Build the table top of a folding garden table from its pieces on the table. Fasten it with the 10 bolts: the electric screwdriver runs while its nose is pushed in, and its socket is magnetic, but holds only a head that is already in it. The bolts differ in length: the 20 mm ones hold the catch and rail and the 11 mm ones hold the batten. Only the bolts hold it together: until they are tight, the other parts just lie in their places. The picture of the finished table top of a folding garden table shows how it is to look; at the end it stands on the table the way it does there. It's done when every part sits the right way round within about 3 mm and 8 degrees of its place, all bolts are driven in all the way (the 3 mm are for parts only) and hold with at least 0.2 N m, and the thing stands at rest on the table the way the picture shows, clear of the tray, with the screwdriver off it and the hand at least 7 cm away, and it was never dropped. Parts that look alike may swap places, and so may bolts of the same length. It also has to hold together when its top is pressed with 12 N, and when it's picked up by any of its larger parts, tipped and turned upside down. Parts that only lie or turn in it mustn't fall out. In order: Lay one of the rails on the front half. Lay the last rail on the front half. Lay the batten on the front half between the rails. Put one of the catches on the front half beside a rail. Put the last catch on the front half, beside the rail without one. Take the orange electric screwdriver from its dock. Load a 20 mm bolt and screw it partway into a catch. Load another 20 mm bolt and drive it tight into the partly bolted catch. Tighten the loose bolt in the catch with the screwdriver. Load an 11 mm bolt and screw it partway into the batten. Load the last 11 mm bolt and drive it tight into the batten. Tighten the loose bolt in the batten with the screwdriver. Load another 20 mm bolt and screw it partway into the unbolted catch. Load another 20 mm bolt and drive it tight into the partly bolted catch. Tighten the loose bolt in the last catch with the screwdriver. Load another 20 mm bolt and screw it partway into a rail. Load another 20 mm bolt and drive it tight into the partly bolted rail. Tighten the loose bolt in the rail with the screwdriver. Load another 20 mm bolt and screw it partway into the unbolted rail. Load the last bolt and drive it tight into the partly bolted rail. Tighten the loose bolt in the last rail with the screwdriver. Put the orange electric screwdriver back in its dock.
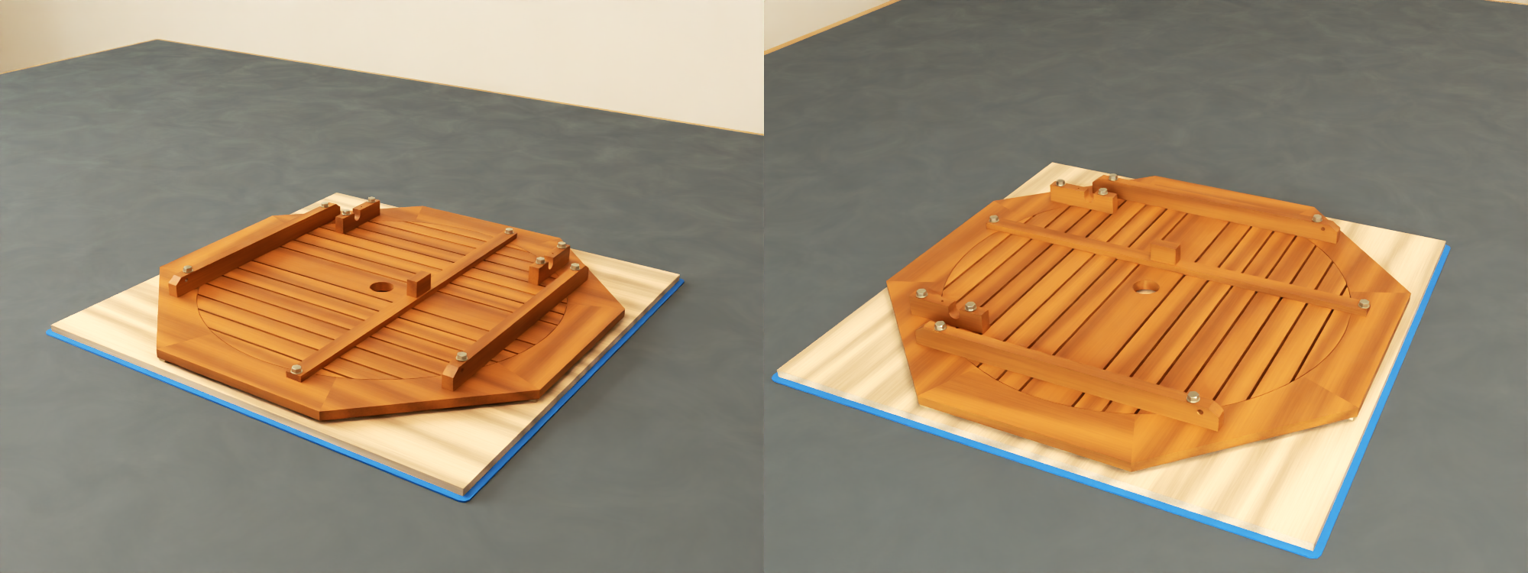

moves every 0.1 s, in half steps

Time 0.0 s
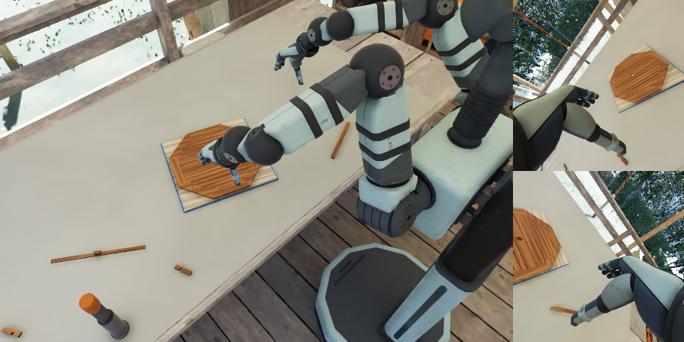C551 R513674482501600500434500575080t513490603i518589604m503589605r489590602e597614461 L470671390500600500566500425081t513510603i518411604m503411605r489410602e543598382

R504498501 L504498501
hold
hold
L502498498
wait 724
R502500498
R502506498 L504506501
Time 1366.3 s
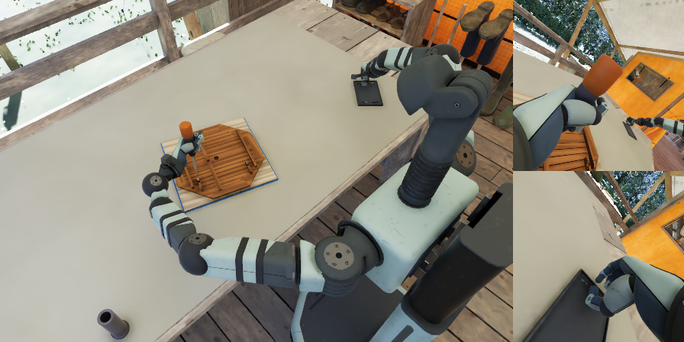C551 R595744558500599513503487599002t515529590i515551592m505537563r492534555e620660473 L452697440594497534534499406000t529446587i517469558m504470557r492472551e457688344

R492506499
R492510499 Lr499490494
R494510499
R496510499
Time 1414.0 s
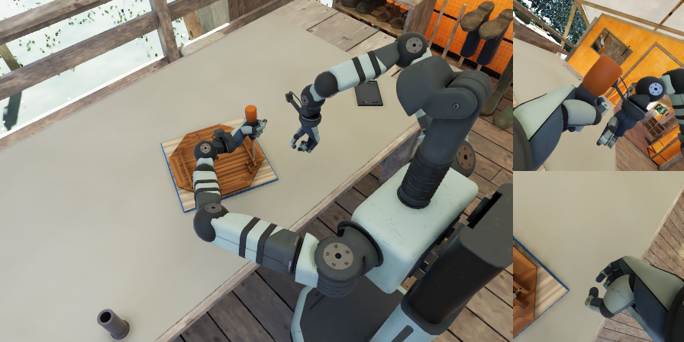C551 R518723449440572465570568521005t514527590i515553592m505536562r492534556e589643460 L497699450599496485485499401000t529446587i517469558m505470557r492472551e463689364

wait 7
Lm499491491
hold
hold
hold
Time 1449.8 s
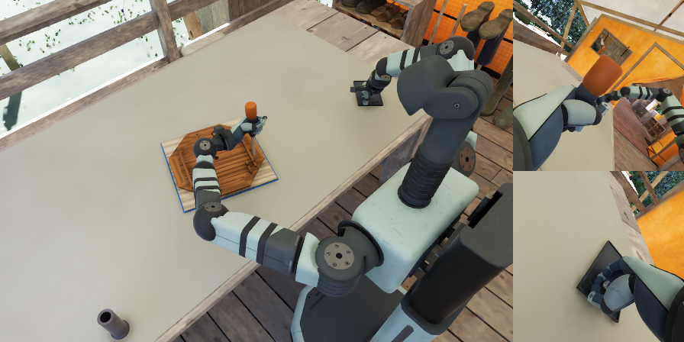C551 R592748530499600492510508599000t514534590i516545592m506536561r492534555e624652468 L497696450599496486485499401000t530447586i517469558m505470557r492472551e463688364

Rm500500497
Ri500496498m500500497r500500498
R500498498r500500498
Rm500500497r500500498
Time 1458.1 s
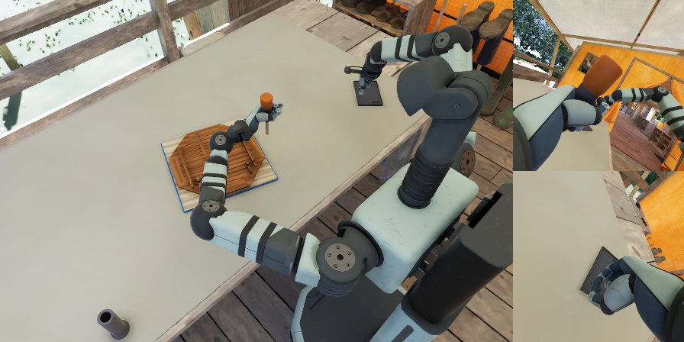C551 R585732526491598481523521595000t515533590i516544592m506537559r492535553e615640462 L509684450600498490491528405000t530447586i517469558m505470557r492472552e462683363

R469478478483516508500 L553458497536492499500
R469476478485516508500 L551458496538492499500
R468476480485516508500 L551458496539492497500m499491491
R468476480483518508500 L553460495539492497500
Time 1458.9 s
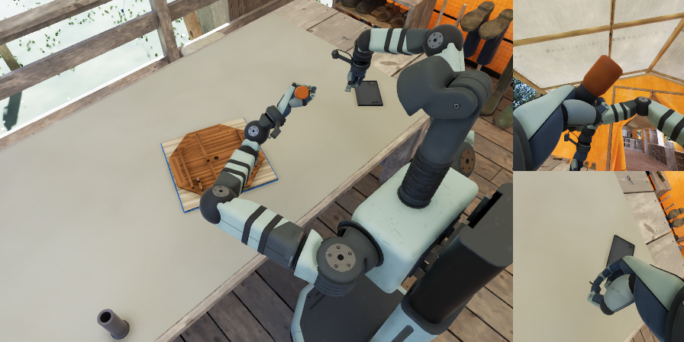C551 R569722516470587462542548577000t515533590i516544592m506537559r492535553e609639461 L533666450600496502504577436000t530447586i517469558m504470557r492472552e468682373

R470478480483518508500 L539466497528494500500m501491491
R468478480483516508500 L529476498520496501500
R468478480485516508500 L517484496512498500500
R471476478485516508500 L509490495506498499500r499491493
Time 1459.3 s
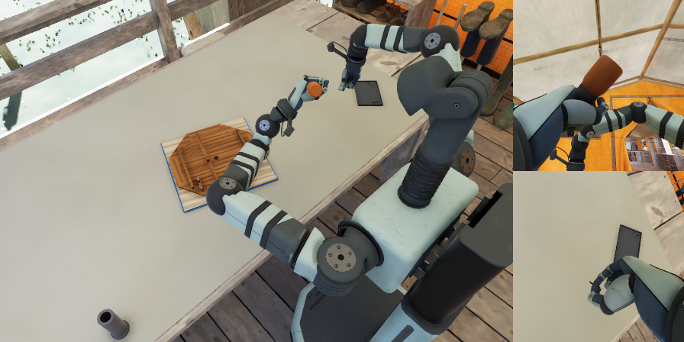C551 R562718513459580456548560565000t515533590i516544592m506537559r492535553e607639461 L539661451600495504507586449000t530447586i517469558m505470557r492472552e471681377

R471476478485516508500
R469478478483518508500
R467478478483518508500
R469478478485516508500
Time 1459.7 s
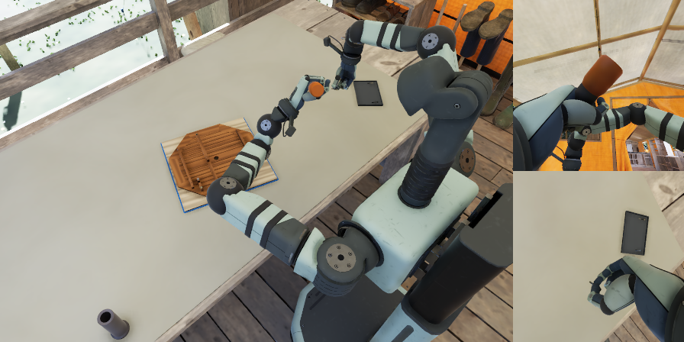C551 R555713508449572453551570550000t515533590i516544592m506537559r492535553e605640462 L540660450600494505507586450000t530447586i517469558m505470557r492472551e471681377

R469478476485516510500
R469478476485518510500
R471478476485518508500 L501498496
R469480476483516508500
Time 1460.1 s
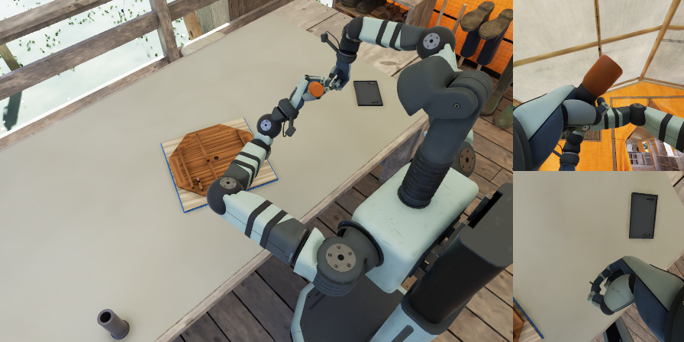C551 R549709504439563452552577537000t515533590i516544592m506537559r492535553e606640462 L540661450600494505507586450000t530447586i517469558m505470557r492472551e471681377

R467480476483516508500
R467480476485518508500
R469478474485518510500
R471478474485516510500
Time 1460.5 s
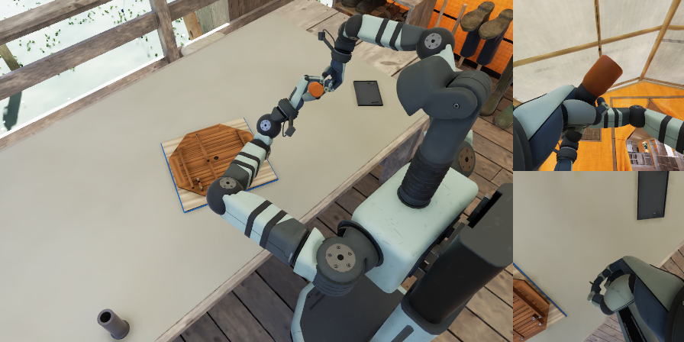C551 R540704499428552454550585518000t515533590i516544592m506537559r492535553e607642464 L539661450600494505507586450000t530447586i517469558m505470557r492472551e471681377

R469478474483516508500
R469480476483516508500
R467482478485518508500
R469482476485518508500 Lm500490492
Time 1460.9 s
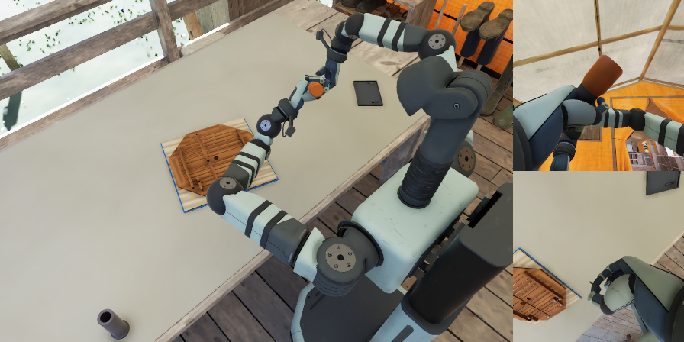C551 R533700495420542458546589501000t515533590i516544591m506537559r492535553e609645465 L539661450600494505507586450000t530447586i517469558m505470557r492472551e471681377

R471480474485516510500 Lr500490494
R471478476485516510500
R471478476483518508500
R471478476485516508500
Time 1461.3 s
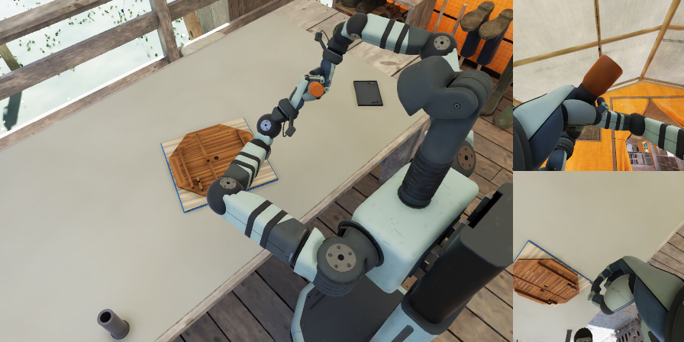C551 R526695490412532464539591485000t515533590i516544591m506537559r492535553e612649468 L539661450600494505507586450000t530447586i517469558m505469557r492471552e471681377

R471480478487516508500
R478484481489512507500 Lm499491491
R485490488491508505500
R493494491 Lr499491493
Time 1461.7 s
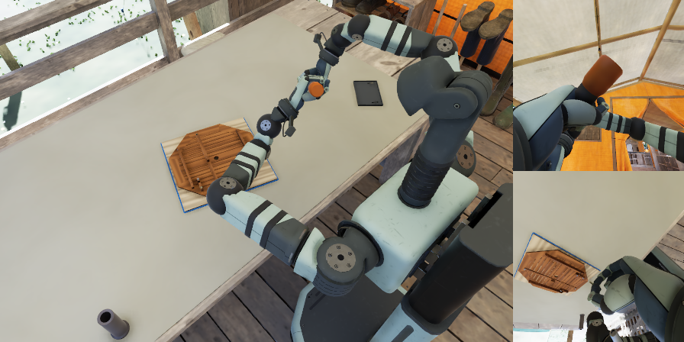C551 R521692487408525470534591474000t515533590i516544591m506537559r492535553e614652470 L539661450600494505507586450000t530447586i517469558m504469557r492471552e471681377

Lm500491491
R499498496500500500500
hold
hold
hold
hold
Lm501491491
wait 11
Lr499491493
hold
Lm499491491
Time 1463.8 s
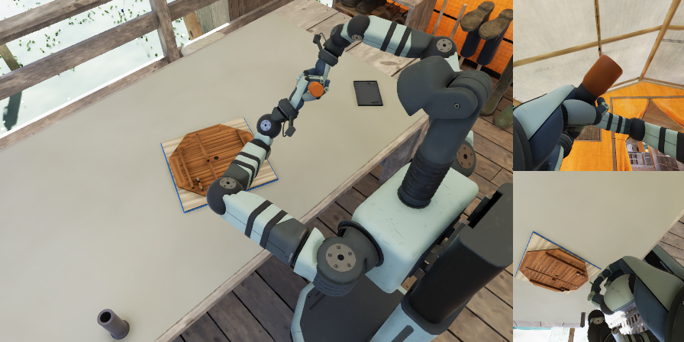C551 R521692487408524470533590473000t515533590i516544591m506537559r492535553e614652470 L539661450600494505507586450000t530447586i517469558m504470557r492472551e471681377

hold
hold
hold
hold
hold
Lm501491491r499491494
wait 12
Lm500491490
Lr500491493
Li502492490
hold
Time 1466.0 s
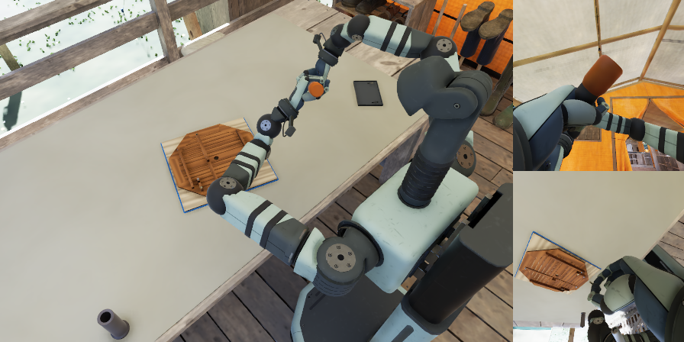C551 R521692487408524470533590473000t515533590i516544591m506537559r492535553e614652470 L539661450600494505507586450000t530447586i517469558m505470557r492472551e471681377

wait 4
Li501492490m499491491
hold
hold
Lr499490494
Lm500491491
hold
hold
hold
Li501492490m501491491
hold
hold
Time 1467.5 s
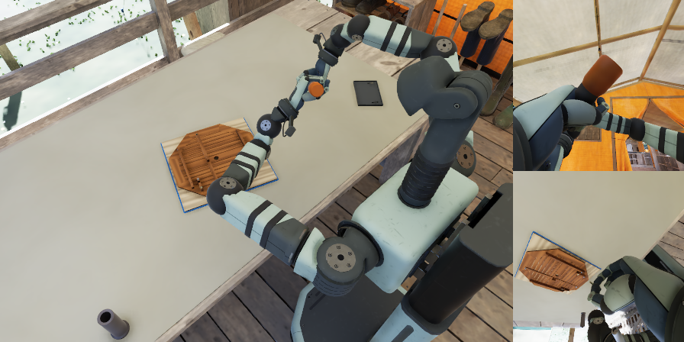C551 R521692487408524470533590473000t515533590i516544591m506537559r492535553e614652470 L539661450600494505507586450000t530447586i517469558m505470557r492471551e471681377

L504500499502498502500
L508504499501494504500
L516510502501488508500
L524518505501482510500
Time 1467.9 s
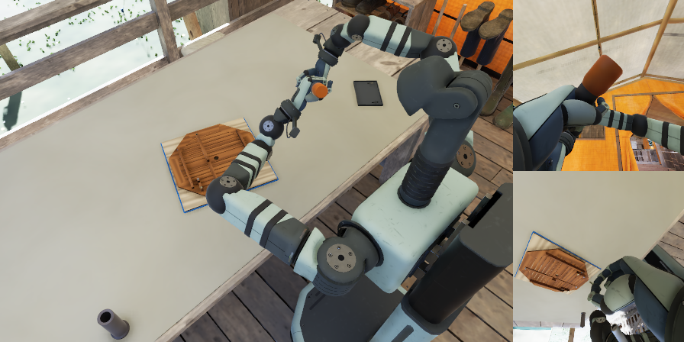C551 R521692487408525470533590473000t515533590i516544591m506537559r492535553e614652470 L542663452599498511507587451000t530447586i517469558m505470557r492471551e471680377

L533526510500476512500
L539530513500472516500
L540532515500470516500m500491492r499491494
L538532515500470516500
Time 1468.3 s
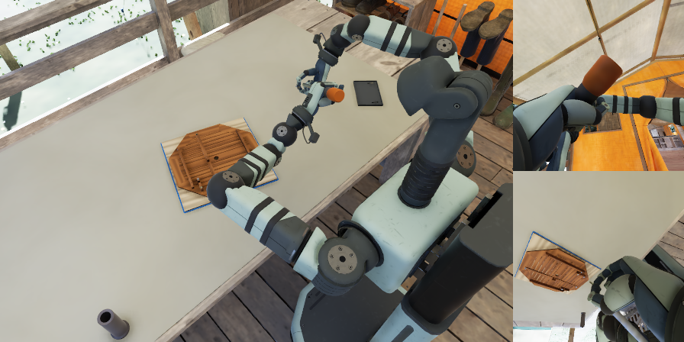C551 R521692487408524470533590473000t515533590i516544591m506537559r492535553e614652470 L549669455595506529509587452000t530447586i517469558m505470557r492471552e472676377

L528532520500476514500i500492489
L511526522501484508500
L499520522499490504500
L492512517
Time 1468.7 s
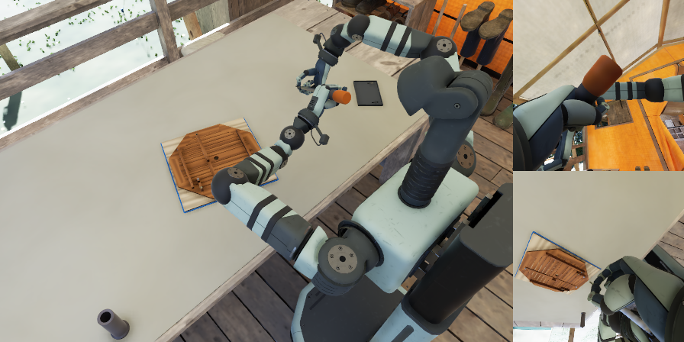C551 R521692487408524470533590473000t515533590i516544591m506537559r492535553e614652470 L552676462590512542510588453000t530447586i516469558m505469557r492471552e474676380

R501498496 L493506509500500502500i501492490
R501496496
Lr499491493
L501496496m499491491
hold
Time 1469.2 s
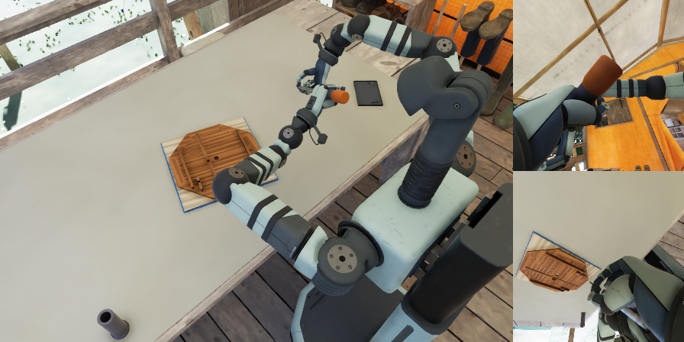C551 R521691487408524470533590473000t515533590i516544591m506537559r492535553e614652470 L551676463590513542509588453000t530447586i516469558m504470557r492471551e474677381

Li502492490
Lm500491491
hold
hold
hold
Lm501491491
hold
hold
hold
hold
Li501492490r500491494
hold
hold
hold
hold
hold
hold
hold
Lm499491491
hold
hold
hold
hold
hold
hold
Lm501491491
Lr499491493
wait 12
Lm499491492
Lr499490494
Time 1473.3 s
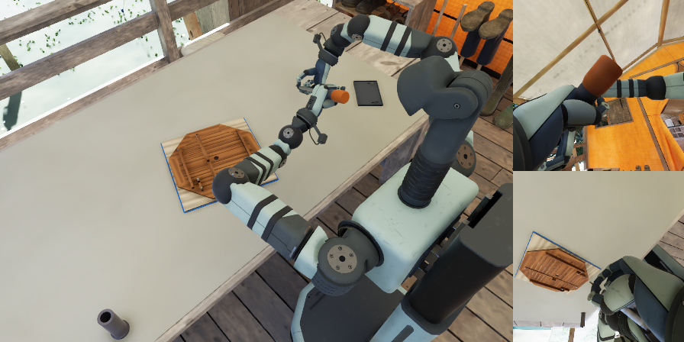C551 R521691487408524470533590473000t515533590i516544591m506537559r492535553e614652470 L551676463590513542509588453000t530447586i517469558m505470557r492472551e474677381

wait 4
Lm501491491
hold
hold
hold
Lr500491493
hold
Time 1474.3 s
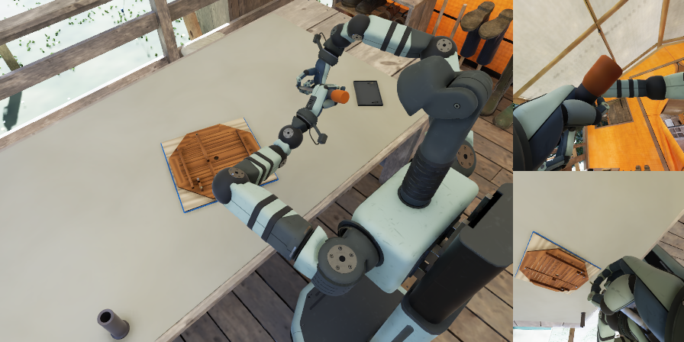C551 R521691487408524470533590473000t515533590i516544591m506537559r492535553e614652470 L551676463590513542509588453000t530447586i517469558m505470557r492471552e474677381

hold
Li501492491
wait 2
R502496496498498500500
R502496496494494499500
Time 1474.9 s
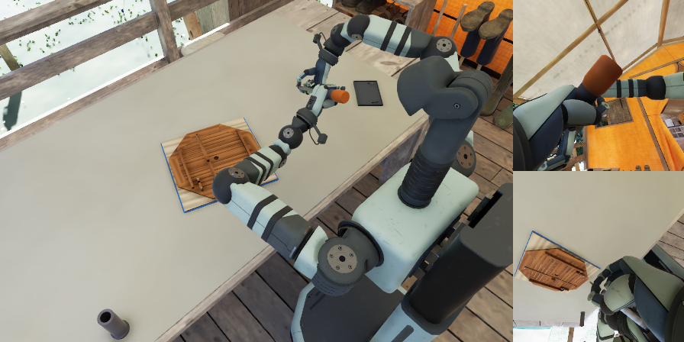C551 R521691487408524470533590472000t515533590i516544591m506537559r492535553e613652470 L551676463590513542509588453000t530447586i517469558m505470557r492471551e474677381

R503496494494494499500
R501496494496496499500 Lr499491494
R502496496498498500500
R502496496 Lm499491491
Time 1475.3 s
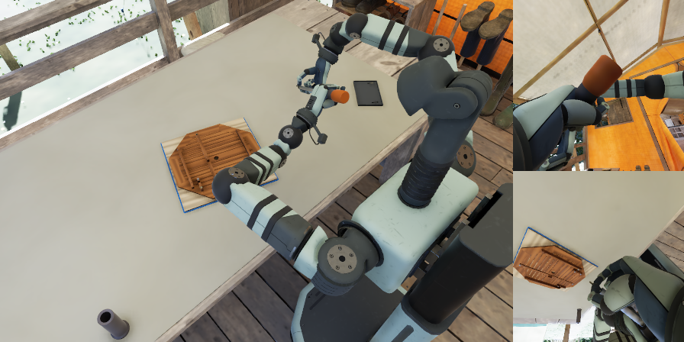C551 R521691487409524466534589470000t515533590i516544591m506537559r492535553e612652469 L551676463590513542509588453000t530447586i517469558m505470557r492471551e474677381

R501496494
Li501492490
R501498496
hold
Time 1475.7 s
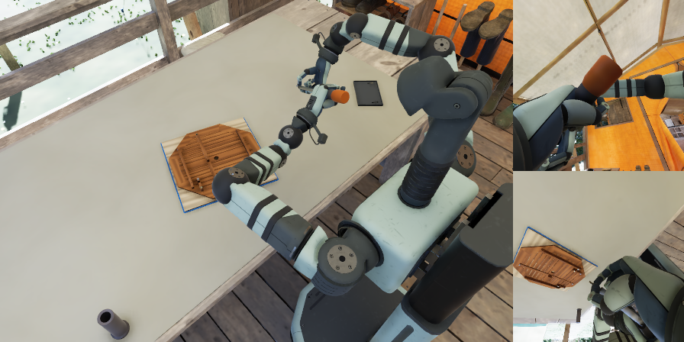C551 R521691486409524466534589470000t515533590i516544591m506537559r492535553e612651469 L551676463590513542509588453000t530447586i517469558m504470557r492471552e474677381

R502498496
Lr499491493
Lm501491491
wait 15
Lm499491491
hold
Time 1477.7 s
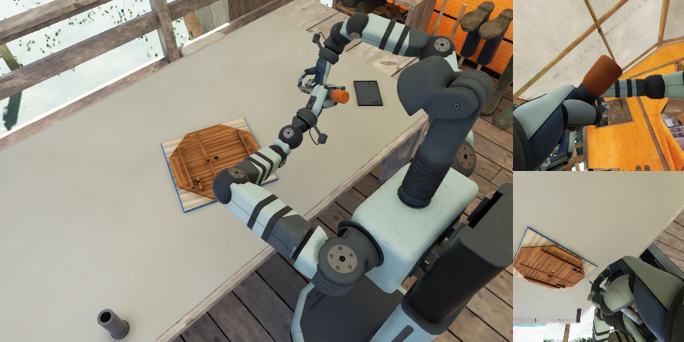C551 R522690486409524466534589470000t515533590i516544591m506537559r492535553e612651469 L551676463590513542509588453000t530447586i517469558m505470557r492471551e474677381

hold
Lm500491491
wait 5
Lm501491491
Lr500491494
hold
Li501493489
hold
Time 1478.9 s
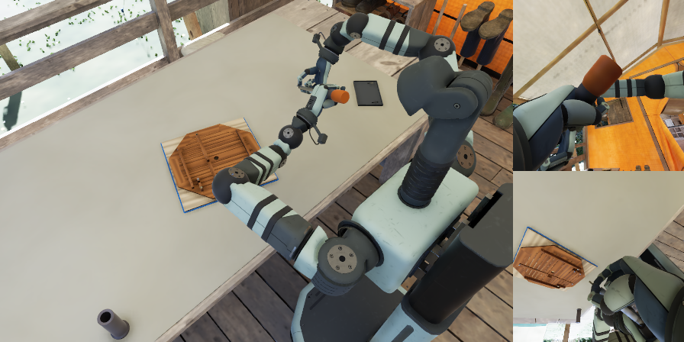C551 R522690486409524466534589470000t515533590i516544591m506537559r492535553e612651469 L551676463590513542509588453000t530447586i517469558m505470557r492471551e474677381

hold
Lm500491491
hold
Lr499491493
Li501492490
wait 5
Lm499491491
hold
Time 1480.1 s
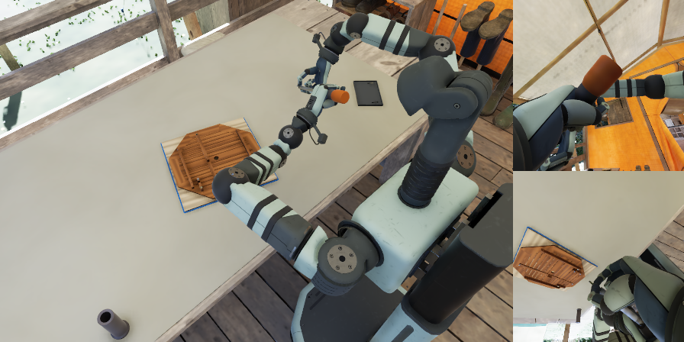C551 R522690486409524466534589470000t515533590i516544591m506537559r492535553e612651469 L551676463590513542509588453000t530447586i517469558m505470557r492472551e474677381

hold
hold
hold
hold
Lm501491491r499490494
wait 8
R498500498 Lm500491492
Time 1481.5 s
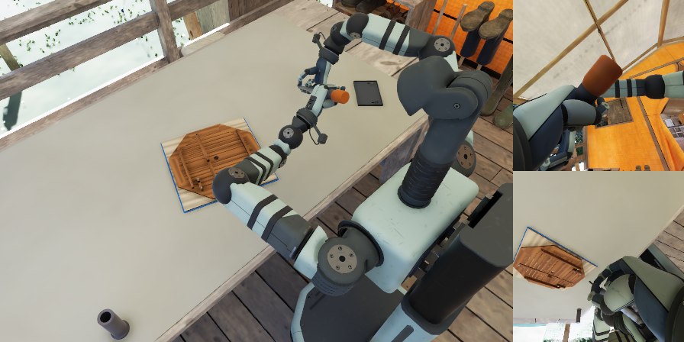C551 R522690486409524466534589470000t515533590i516544591m506537559r492535553e612651469 L551676463590513542509588453000t530447586i517469558m505470557r492471551e474677381

R496502501
Lr500491494
hold
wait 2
Lr499491493
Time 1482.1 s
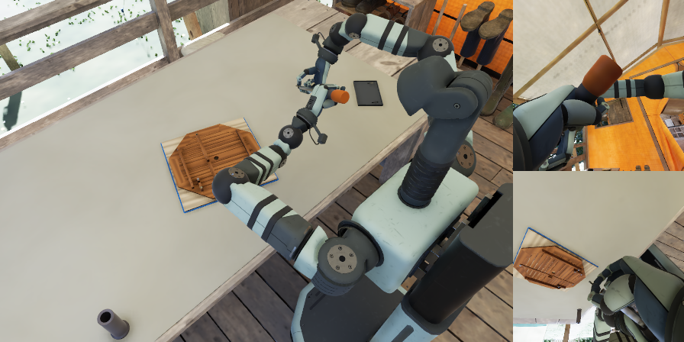C551 R521691487409524466534589470000t515533590i516544591m506537559r492535553e611652469 L551676463590513542509588453000t530447586i517469558m505469557r492471552e474677381

hold
hold
Li502492491
hold
hold
hold
Li501492490
Lm499491491
hold
hold
Lm500491491
hold
hold
hold
hold
Li501492490
Lm501491491
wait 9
Lm499491491
hold
hold
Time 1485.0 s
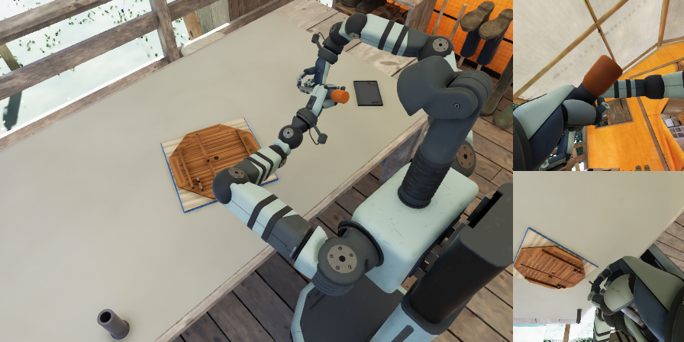C551 R521691487409524466534589470000t515533590i516544591m506537559r492535553e611652469 L551676463590513542509588453000t530447586i517469558m505470557r492471551e474677381

hold
hold
hold
hold
Lm501491491
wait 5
Li500492489
hold
hold
hold
Li501492490m499491491
hold
hold
Lm500491491r499490494
Li502492490
hold
hold
R501496496500498498500
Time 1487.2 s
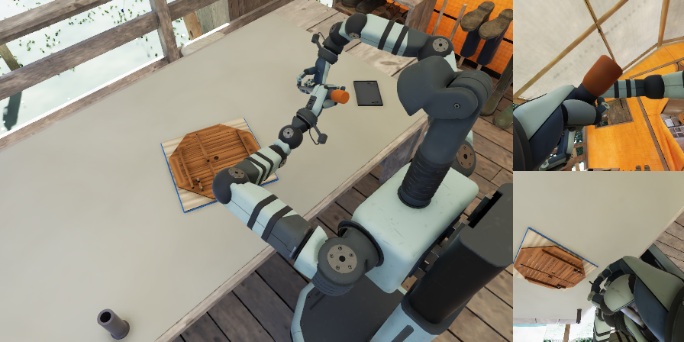C551 R521691487409524466534589470000t515533590i516544591m506537559r492535553e611652469 L551676463590513542509588453000t530447586i517469558m504470557r492471552e474677381

R501496494501498496500
R499498492501498496500 Lm501491491
hold
R501498494500500498500
